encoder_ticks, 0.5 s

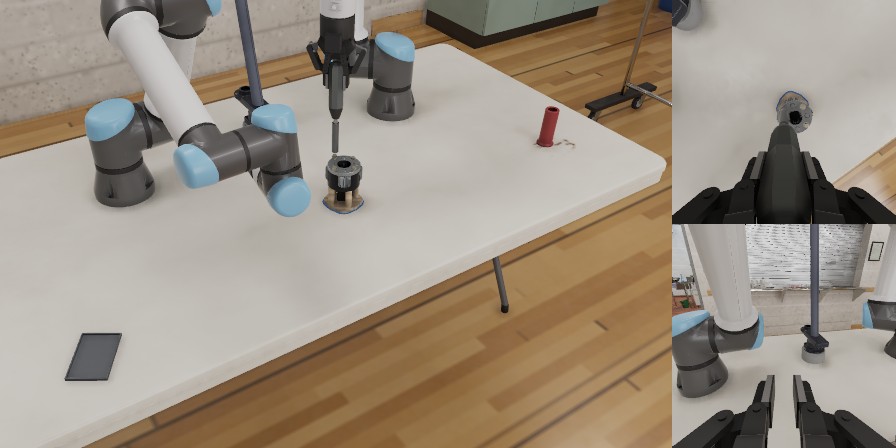R joints 3 28 86 34 76 2, 395 -211 240, -97 20 -17, 20 98 0, 17. L joints 37 -2 95 93 90 -7, 364 23 326, 1 -1 -100, 69 72 0, 32. Camera 1531 -727 985, -66 43 -61, 54 84 1
2080,2366,3028,2438,2911,2075,17,2469,2031,3125,3110,3072,1972,32

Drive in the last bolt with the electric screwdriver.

2080,2366,3028,2439,2911,2076,17,2469,2031,3132,3118,3072,1972,21
